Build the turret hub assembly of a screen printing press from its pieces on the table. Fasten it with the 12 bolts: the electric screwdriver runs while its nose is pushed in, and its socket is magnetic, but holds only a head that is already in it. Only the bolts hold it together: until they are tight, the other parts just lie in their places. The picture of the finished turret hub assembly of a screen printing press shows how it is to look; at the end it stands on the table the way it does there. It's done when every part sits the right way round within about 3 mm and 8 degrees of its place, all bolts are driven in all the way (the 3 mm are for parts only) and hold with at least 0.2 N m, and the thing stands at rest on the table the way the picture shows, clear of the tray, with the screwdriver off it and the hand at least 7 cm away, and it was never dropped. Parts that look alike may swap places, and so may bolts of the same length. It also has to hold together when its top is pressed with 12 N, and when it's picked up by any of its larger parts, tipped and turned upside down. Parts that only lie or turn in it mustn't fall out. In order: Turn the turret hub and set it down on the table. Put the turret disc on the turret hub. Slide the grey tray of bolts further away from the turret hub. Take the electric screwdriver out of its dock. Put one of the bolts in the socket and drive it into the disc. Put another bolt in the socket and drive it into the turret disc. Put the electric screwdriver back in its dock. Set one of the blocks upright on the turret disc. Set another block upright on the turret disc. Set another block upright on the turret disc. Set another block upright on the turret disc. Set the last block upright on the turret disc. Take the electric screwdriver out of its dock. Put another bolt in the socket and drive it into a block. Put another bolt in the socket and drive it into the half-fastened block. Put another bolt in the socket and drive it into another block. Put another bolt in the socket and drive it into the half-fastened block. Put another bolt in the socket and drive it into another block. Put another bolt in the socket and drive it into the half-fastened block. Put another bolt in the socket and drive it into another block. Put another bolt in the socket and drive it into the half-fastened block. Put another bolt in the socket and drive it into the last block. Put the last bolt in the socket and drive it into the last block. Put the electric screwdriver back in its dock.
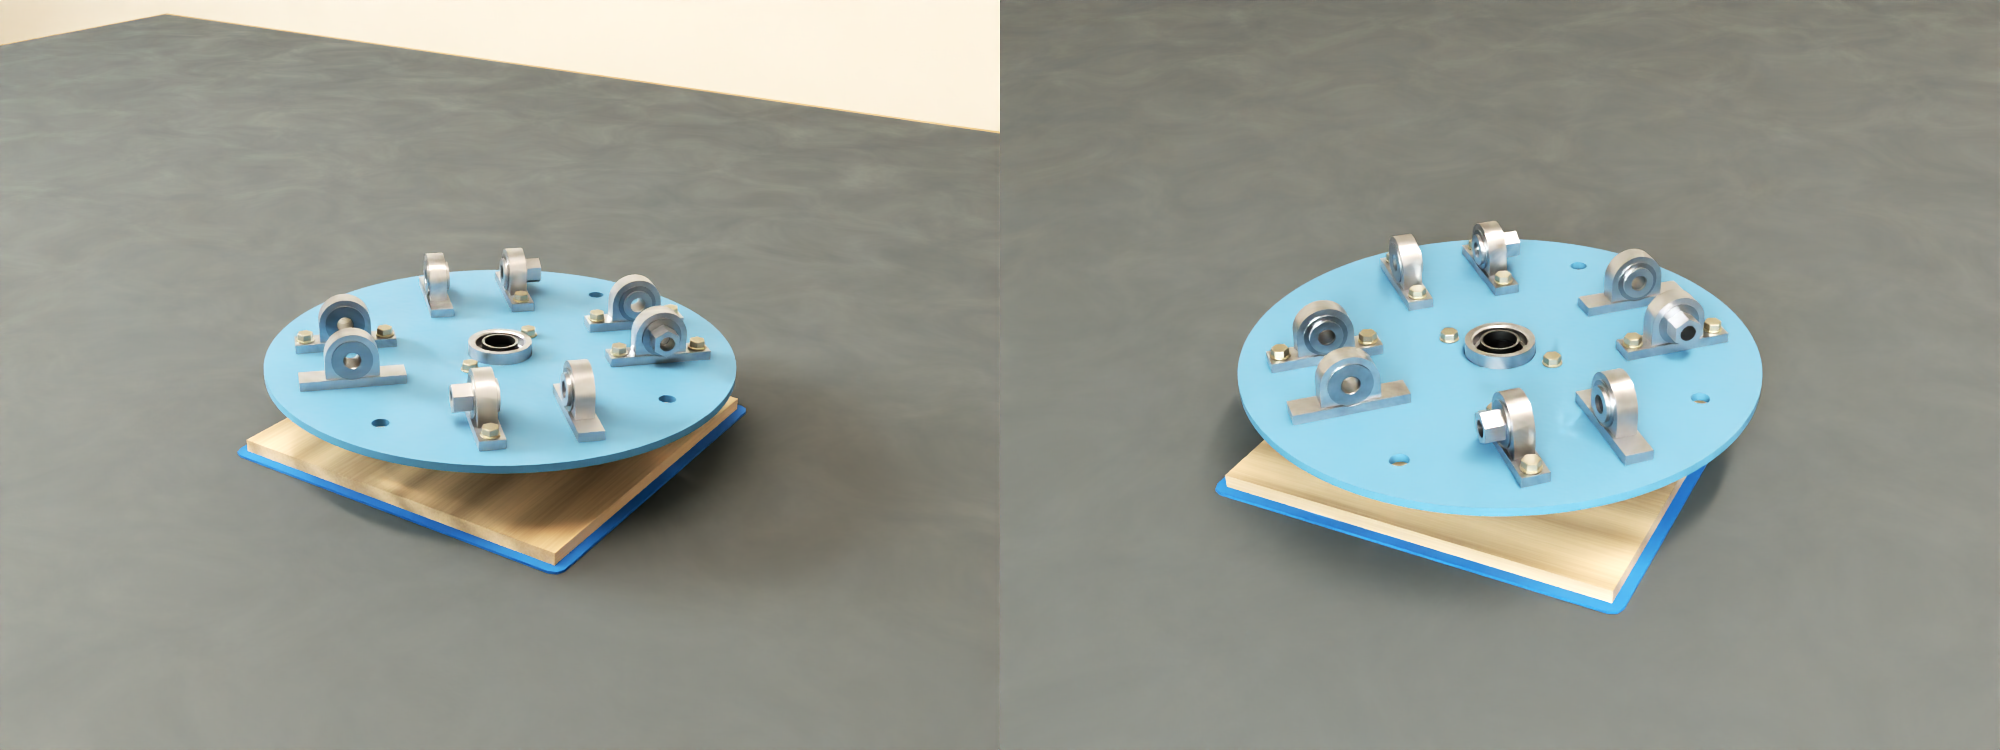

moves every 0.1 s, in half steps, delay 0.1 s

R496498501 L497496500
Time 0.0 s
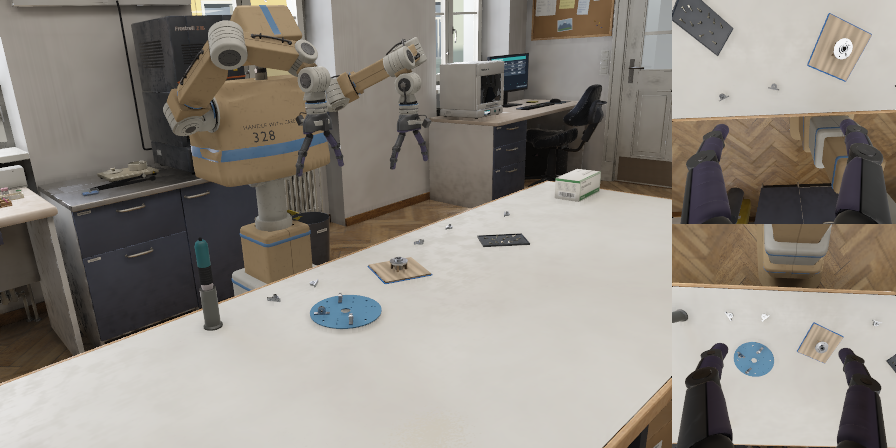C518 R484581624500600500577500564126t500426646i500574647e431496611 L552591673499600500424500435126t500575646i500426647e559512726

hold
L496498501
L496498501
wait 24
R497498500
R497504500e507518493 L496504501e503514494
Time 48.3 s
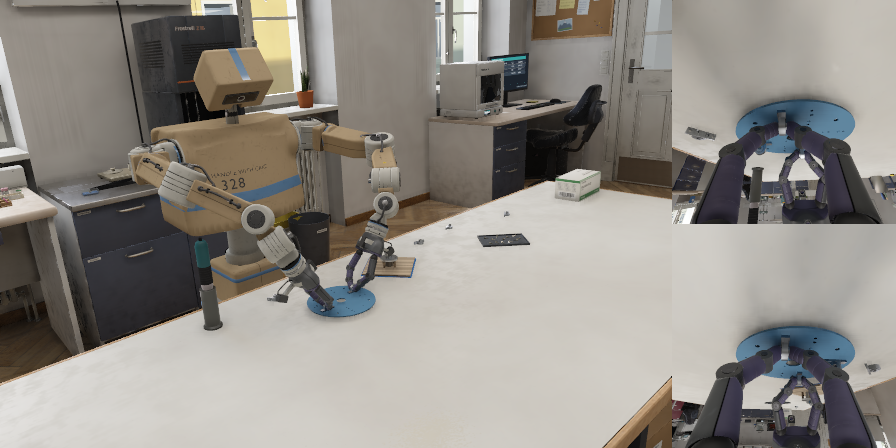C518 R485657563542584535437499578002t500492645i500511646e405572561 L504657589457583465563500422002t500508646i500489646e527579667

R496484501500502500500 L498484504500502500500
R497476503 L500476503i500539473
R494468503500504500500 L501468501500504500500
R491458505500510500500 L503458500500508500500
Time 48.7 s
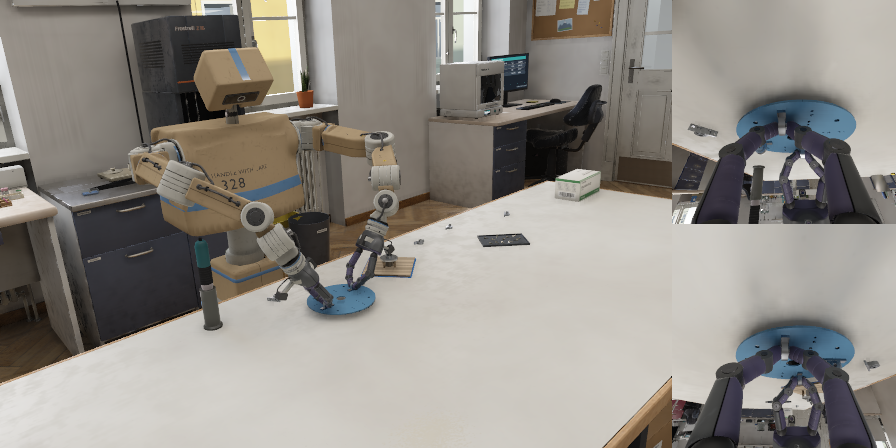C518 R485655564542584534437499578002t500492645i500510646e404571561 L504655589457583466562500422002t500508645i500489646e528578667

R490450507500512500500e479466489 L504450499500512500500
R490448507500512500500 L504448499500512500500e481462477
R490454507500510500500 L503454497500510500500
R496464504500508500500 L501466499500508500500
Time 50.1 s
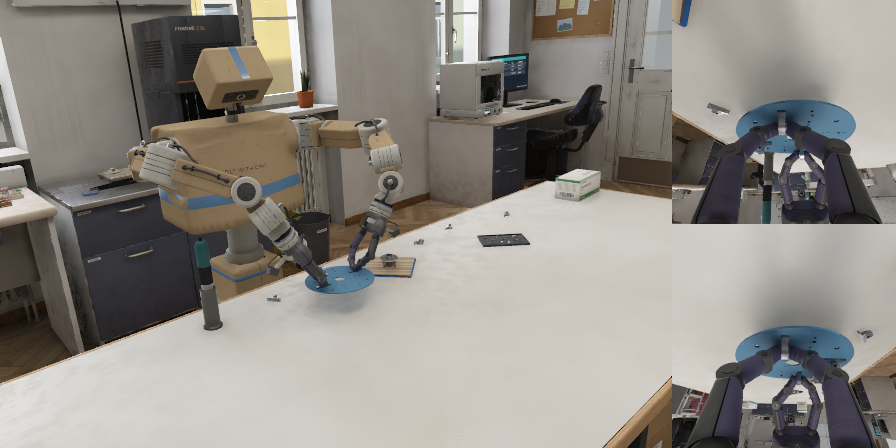C518 R483642565546584529448500585002t500492645i500510646e397560557 L505641587453583471553500415002t500508645i500489646e524568662

R499468501 L498470504
R499458501 L497458506
R497454503 L497454506
R499458501 L497460506
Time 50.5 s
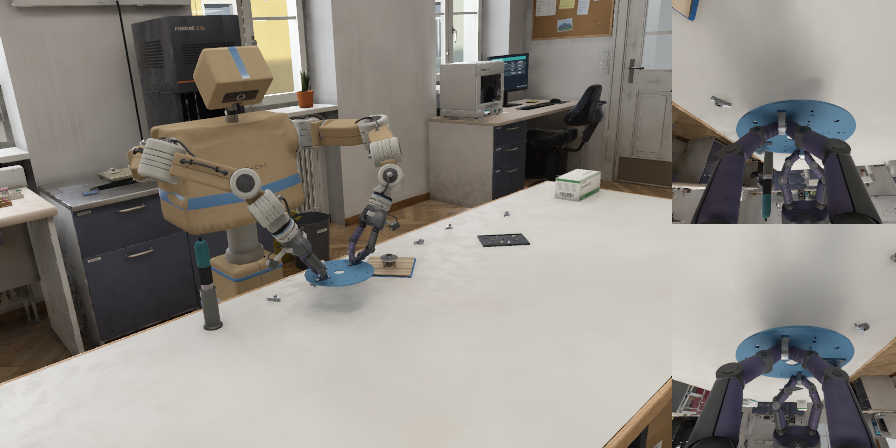C518 R483636565546584529447500585002t500492645i500510646e397557558 L505635588453583471553500415002t500508645i500489646e525565663

R499464501 L498466504
R499472501 L498474504
R499480501 L498478504
R499488501 L497486506
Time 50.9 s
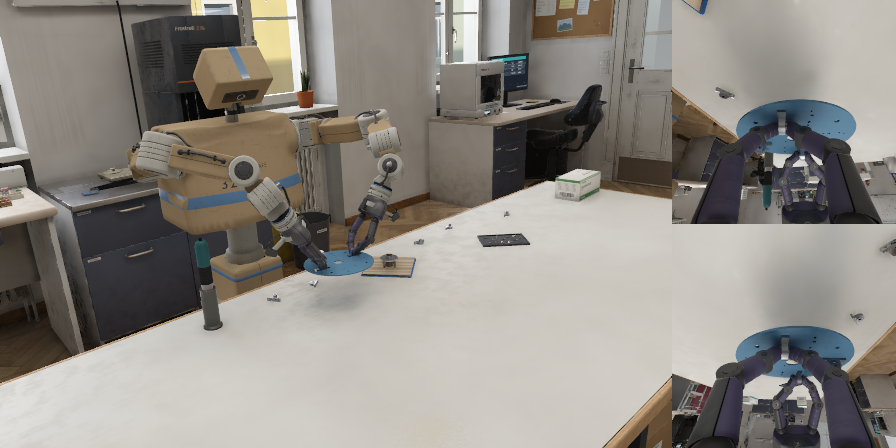C518 R484629565546584529447500585002t500492645i500510646e396553558 L505629587453583471553500415002t500508645i500489646e524560663

hold
R496494501
hold
hold
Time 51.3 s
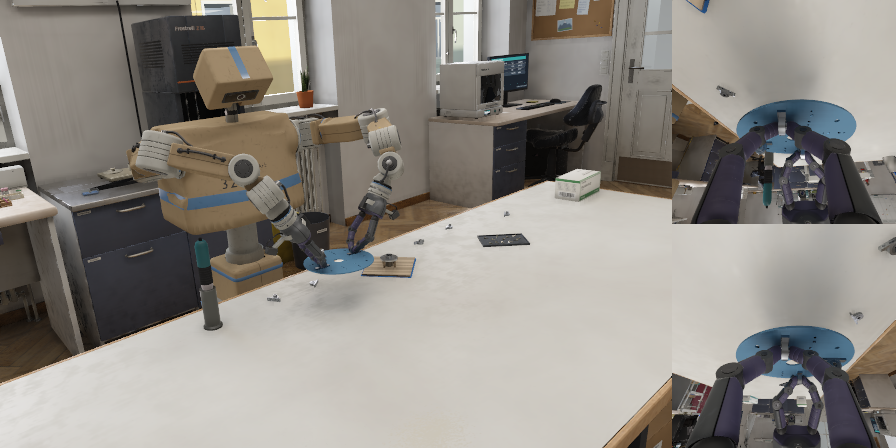C518 R483629565546584529447500585002t500492645i500510646e396553558 L505629588453583471553500415002t500508645i500489646e525560664

hold
R499496501 L498496504 B500504500
B500514500
B500527500
B500538500
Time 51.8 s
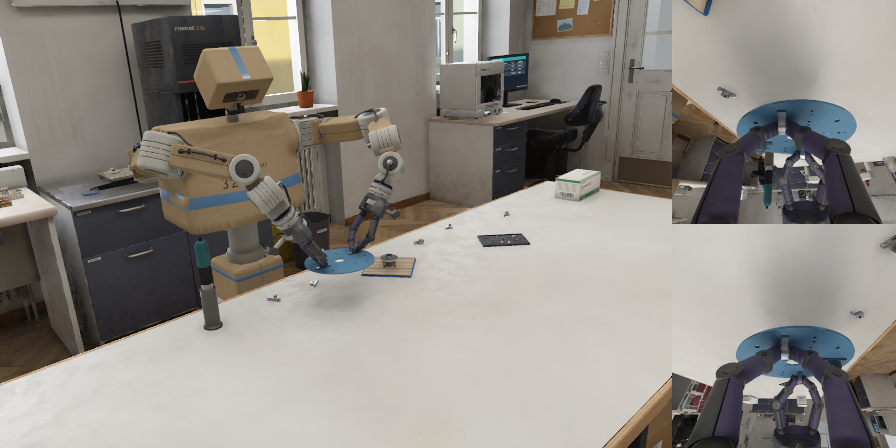C518 R485629566546584529447500585002t500492645i500510646e398553560 L507629589453584471553500415002t500508645i500489646e526560665

B499548500
B499556501
B500561501
Lt500473484 B500564501
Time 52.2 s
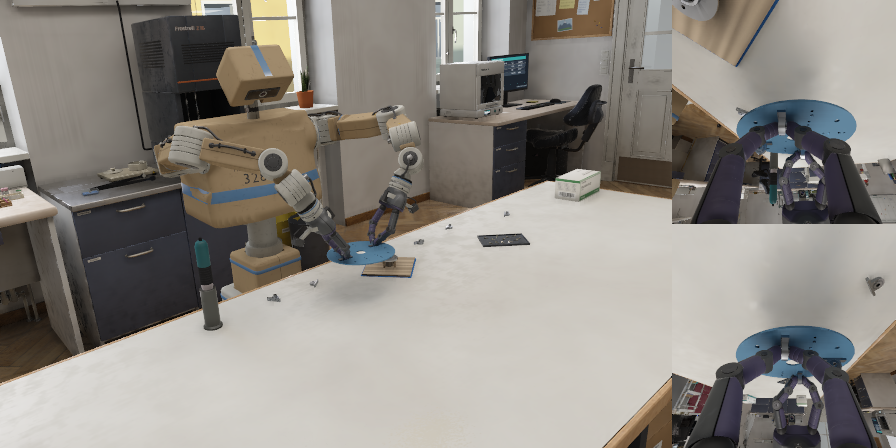C518 R501629580546584529447500585002t500492645i500510646e413553573 L522629603453583471553500415002t500508645i500489646e542560679

B499563500
B499559500
Li500539472 B499552501
B500543501
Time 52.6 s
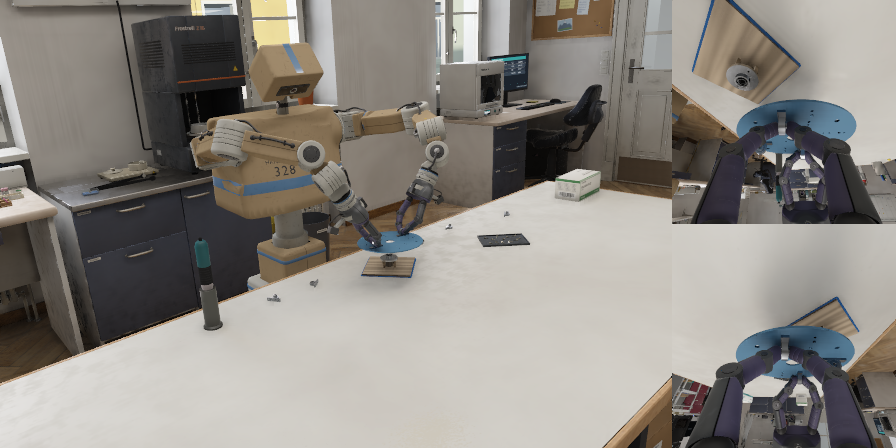C518 R521629597546584529447500585002t500492645i500510646e433553590 L543629620453583471553500415002t500508645i500489646e562560696

B500532500
B500520500
hold
R494494500
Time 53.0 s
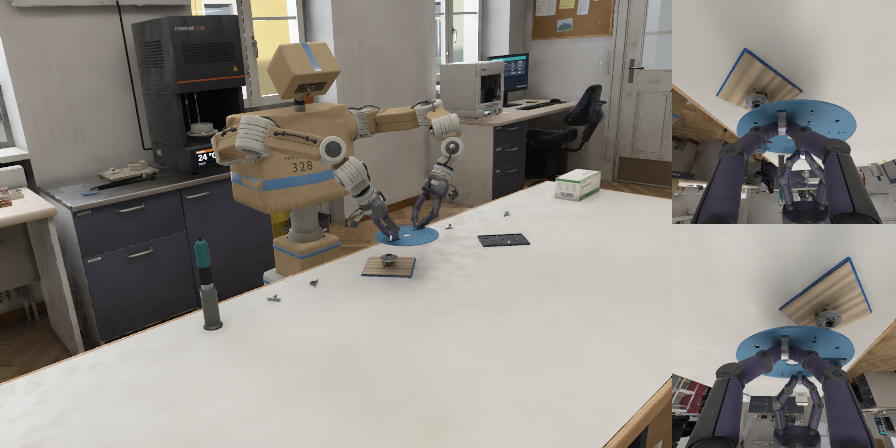C518 R532629607546584529447500585002t500492645i500510646e444553600 L554629630453583471553500415002t500508645i500489646e573560705

hold
hold
hold
hold
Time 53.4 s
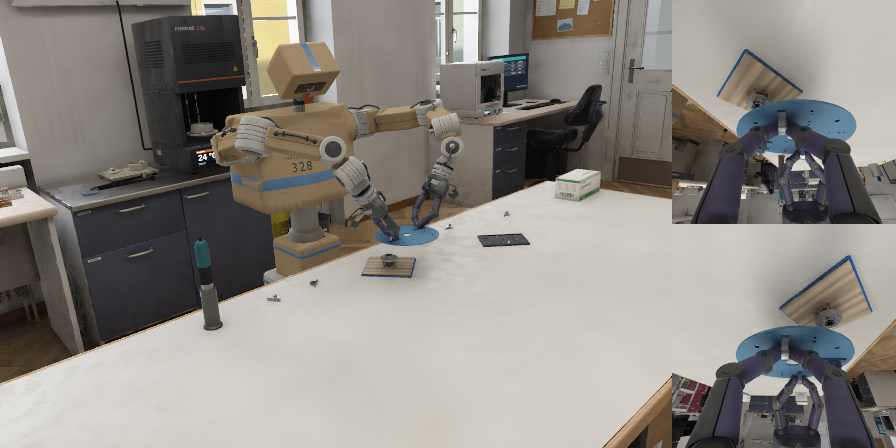C518 R532629606546584529447500585002t500492645i500510646e445553600 L554629630453583471553500415002t500508645i500489646e573560706

hold
hold
hold
hold
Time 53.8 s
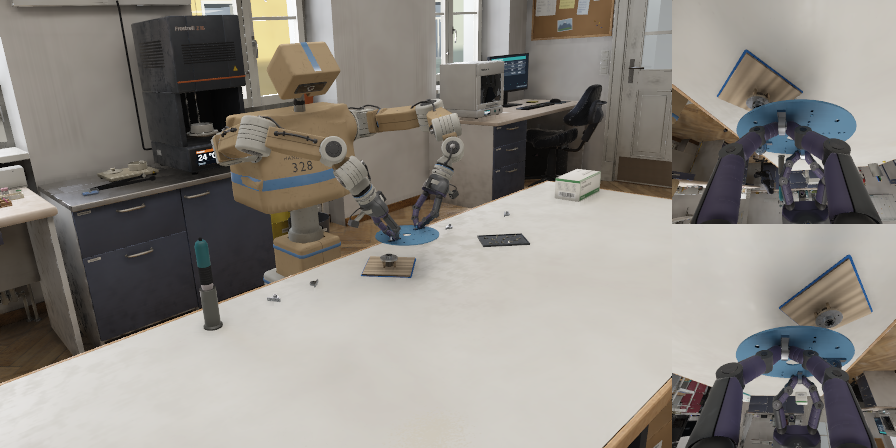C518 R532629607546584529447500585002t500492645i500510646e445552600 L554629630453583471553500415002t500508645i500489646e573560706

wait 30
R497496503
R490504512 L491504514
R479516525 L478518526
R469528534 L470530536
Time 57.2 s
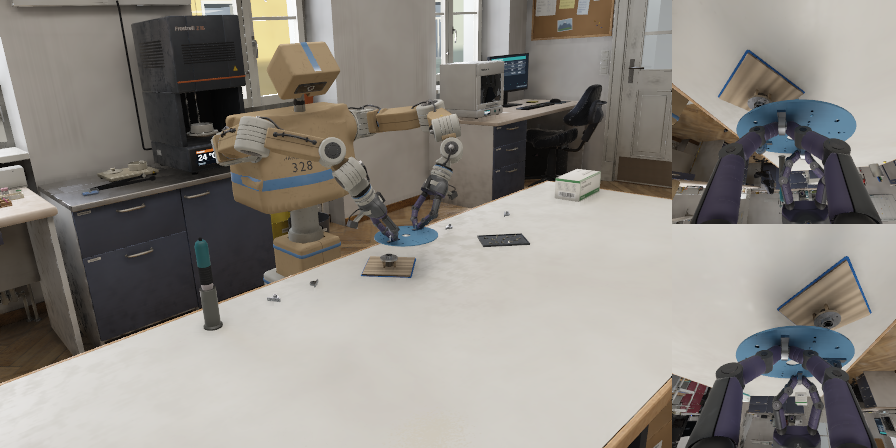C518 R531630608546584529447500585002t500492645i500510646e444553600 L553630631453583471553500415002t500508645i500489646e574561707

R463536540 L464534541
R466536540 L462536541
R469532537 L465534538
R473528533 L470528533t500474484
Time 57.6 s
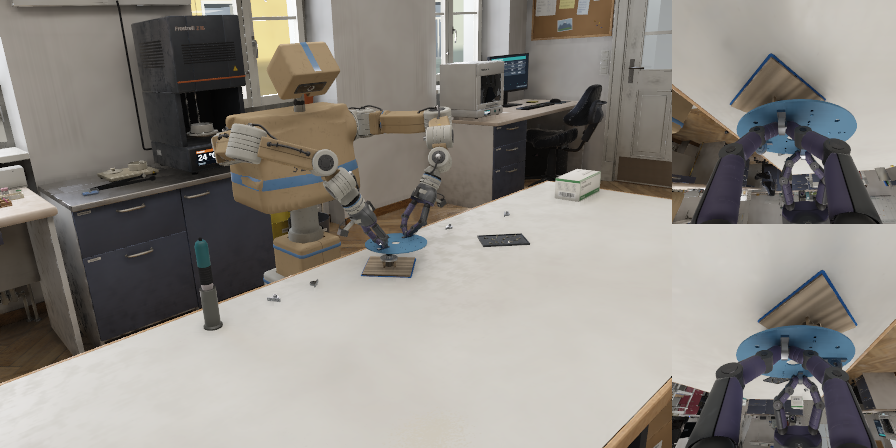C518 R524639616546584529447500585002t500492645i500510646e439556596 L545639639453583471553500415002t500508645i500489646e580567713

R479520525 L476518525i500540471
R484514518 L484514518
R488510511 L488512511
R494510505 L493510507
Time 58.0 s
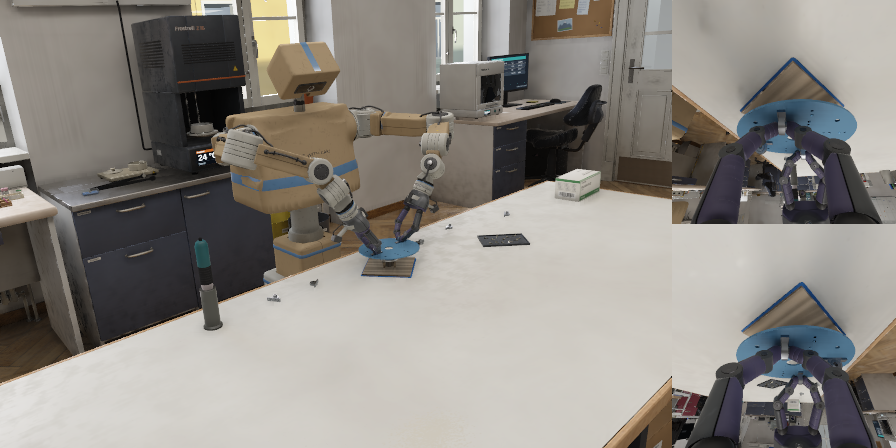C518 R520644620546584529447500585002t500492645i500510646e436560595 L541644643453583471553500415002t500508645i500489646e582572717

R497510503 L498510504
R497510503 L500510503
R499508501 L500508503
R499502501 L497504503
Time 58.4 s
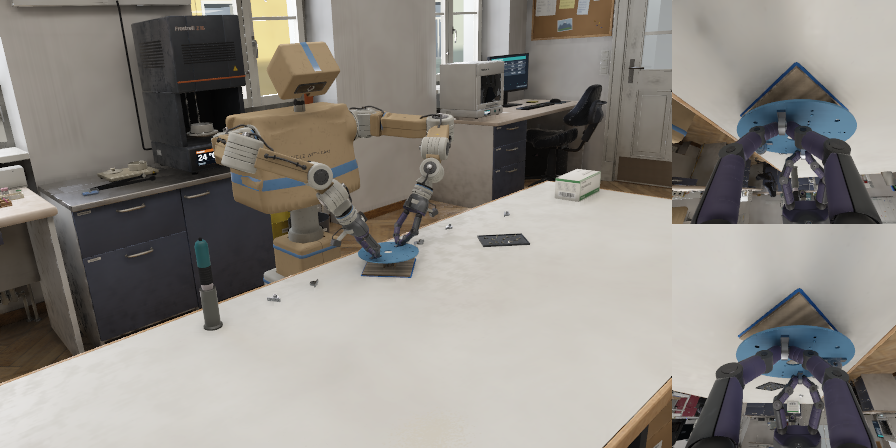C518 R519647621546584529447500585002t500492645i500510646e436562595 L541647644453583471553500415002t500508645i500489646e582574717

R499498501
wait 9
Ri500461474
L500496503
hold
hold
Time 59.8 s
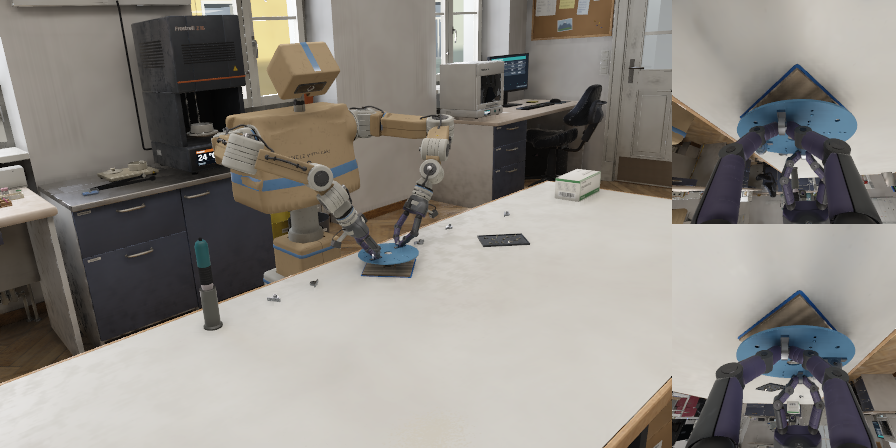C518 R520648620546584529447500585002t500492645i500510646e436562595 L541647644453583471553500415002t500508645i500489646e582574717

hold
hold
Rt500525484
hold
hold
Lt500474485
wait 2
L500494500
R499494499500502500500 L503494497500502500500
R499494499500504500500
L500496500500502500500
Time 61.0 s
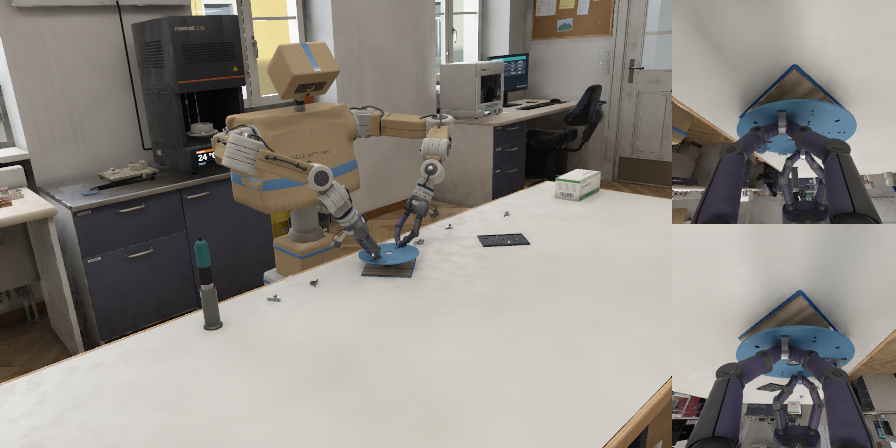C518 R520647620546584529448500585002t500492645i500510646e436562595 L541647643453583471552500415002t500508646i500489646e582574717

R499496501
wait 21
R499496501 L497496503
R499498501500498500500 L497498503500498500500
hold
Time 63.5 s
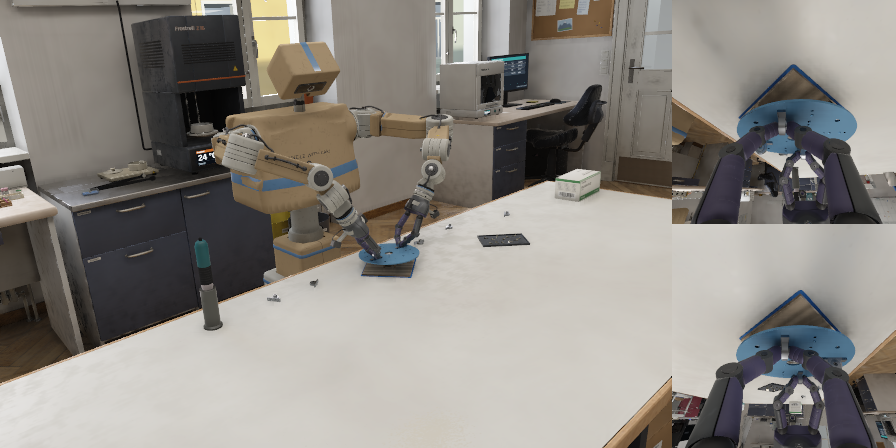C518 R520648620546584528449500586002t500492645i500510646e436563595 L541647643452583471552500415002t500508646i500489646e582574716

R499498501 L501498501
R499498501 L500498500
R499498501 L499498501
R500498503 L500498503
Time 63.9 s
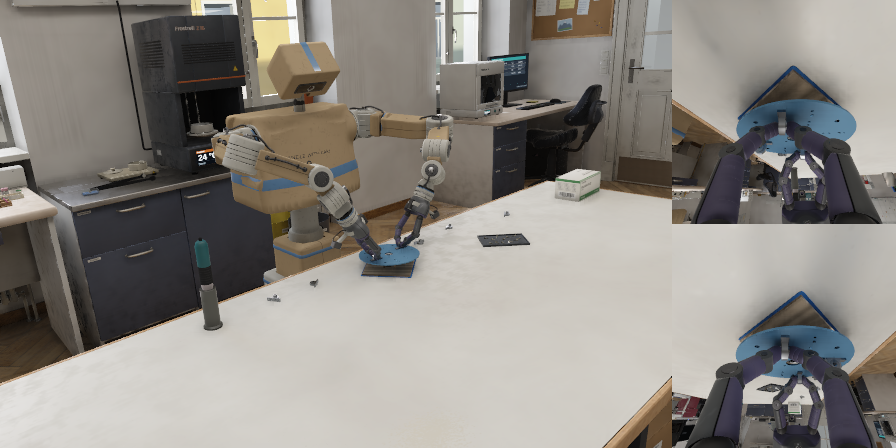C518 R520648620546584529448499585002t500492645i500510646e436563595 L542648643453583471553501415002t500508646i500489646e582574716

hold
L498498504
R497498503 L496498504
hold
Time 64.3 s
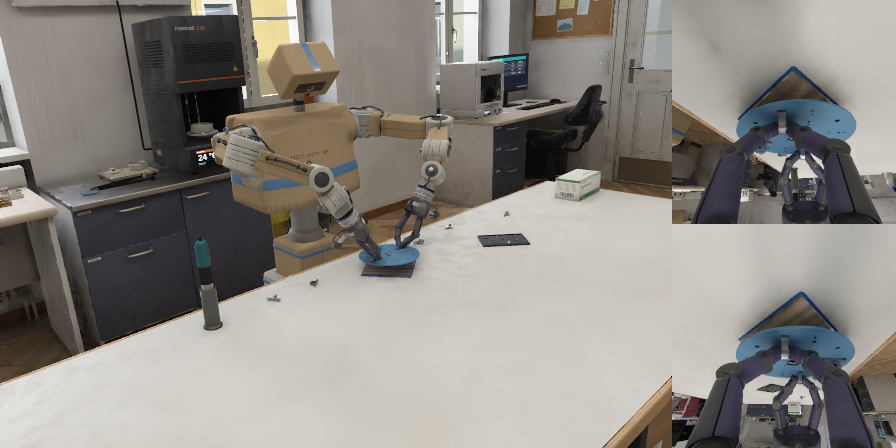C518 R520648620546584529448499585002t500492645i500510646e437563595 L542648643453583471553500415002t500508646i500490646e582575716

R499500501
L499498501
hold
R499496501 L499498501
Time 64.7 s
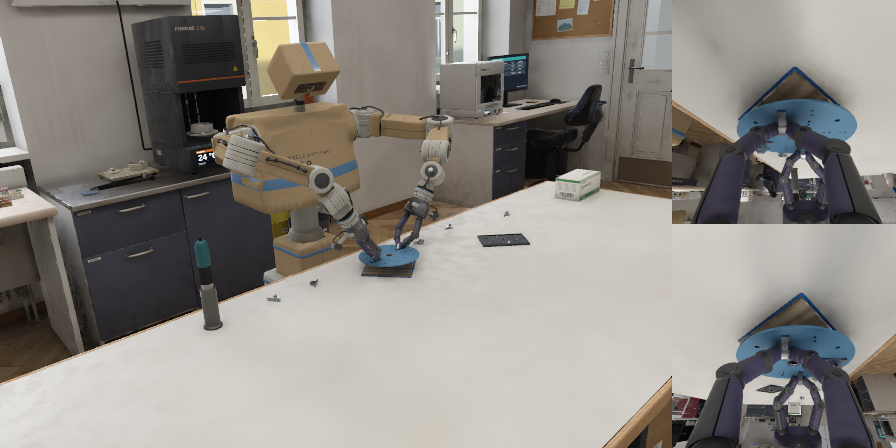C518 R520649620546584529448499585002t500492645i500510646e437563595 L541649643453583471553501415002t500508646i500490646e582575717

hold
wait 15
Li500540470
hold
hold
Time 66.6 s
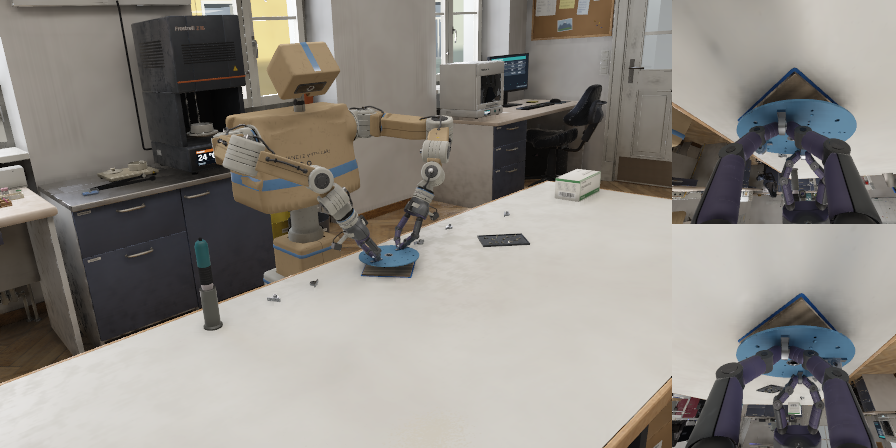C518 R520649620546584529448499585002t500492645i500511646e437564595 L541649643453583471553501415002t500508646i500490646e582575716

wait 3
R499496501
R499498501 L499498501
R499500501 L499500501
R499502501 L499502501
R497502500 L498500504
hold
